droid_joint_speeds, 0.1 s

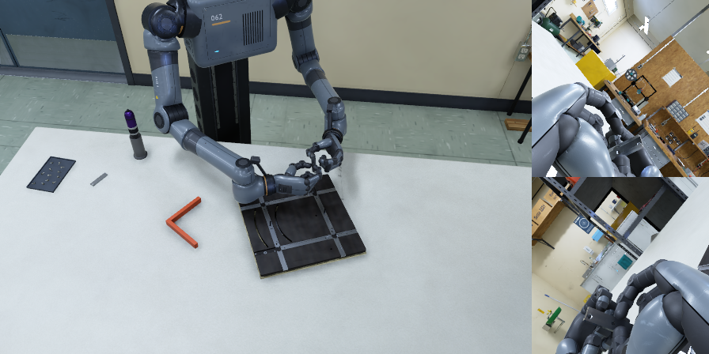R joints 18 12 -19 83 104 -55 6, 534 71 130, -40 91 0, 91 40 0, 1, tips 17 33 108, 25 56 109, 6 44 69, -13 41 62. L joints -12 16 -11 113 97 -26 7, 527 74 147, 25 -97 3, -97 -25 -7, 12, tips 17 -26 107, 26 -66 109, 6 -44 75, -13 -40 66. Torso joints 656. Base. Camera 1340 -446 1087, -63 28 -73, 41 91 0

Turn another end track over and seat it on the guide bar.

[0.00, 0.00, 0.00, 0.00, 0.00, 0.00, 0.00, 1.00, 0.000, 0.000, 0.000, 0.000, 0.000, 0.000, 0.000, 0.000, 0.000, 0.000, 0.000, 0.000, 0.03, -0.01, -0.03, -0.02, -0.04, 0.03, 0.02, 0.87, 0.000, 0.000, 0.000, 0.000, 0.000, 0.000, 0.000, 0.000, 0.000, 0.000, 0.000, 0.000, 0.000, 0.000, 0.000, 0.00]
